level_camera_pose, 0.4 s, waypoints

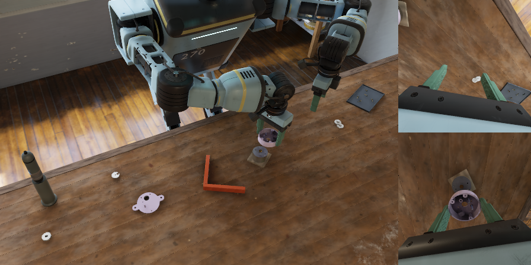R 240 881 843, 0 100 1, -70 0 71, 67. L 421 835 970, 0 100 0, 54 0 84, 80. Base. Camera 1727, 1 72 70, 100 -1 0
R560720461500600501430500571067 L605709492500600500554500584080 B500500500

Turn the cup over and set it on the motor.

R558721459500600501430499571057
